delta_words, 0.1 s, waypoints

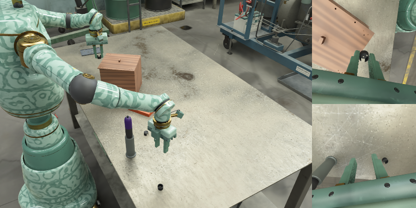R 16 827 828, -1 100 0, 73 1 -68, 36. L -318 715 1421, -1 100 0, -98 0 -19, 22. Base. Camera 1711, 0 59 80, 100 1 0

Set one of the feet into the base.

R left 3 down 22 near 48 cw 16 L right 10 up 1 near 29 cw 13 close 21 B500500500
